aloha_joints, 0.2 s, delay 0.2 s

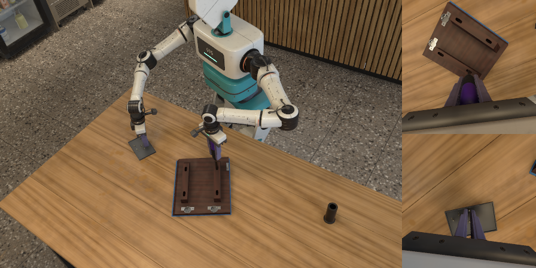R joints 71 14 -85 63 -107 82 -105, 548 -85 15, 0 0 -100, 44 90 0, 9. L joints 87 70 -88 120 -91 90 -127, 383 307 150, -1 0 -100, 4 -100 0, 31. Torso joints 351. Base. Camera 974 1223 1479, -34 -59 -74, -80 59 -10
[1.518, 1.215, -1.532, 2.091, -1.587, 1.575, -2.222, 0.24, 1.242, 0.246, -1.475, 1.106, -1.867, 1.439, -1.824, 0.07, 0.351, 0.000, 0.000, 0.000]

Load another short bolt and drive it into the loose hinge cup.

[1.514, 1.213, -1.534, 2.090, -1.594, 1.569, -2.221, 0.18, 1.245, 0.237, -1.474, 1.082, -1.863, 1.439, -1.840, 0.16, 0.350, 0.000, 0.000, 0.000]
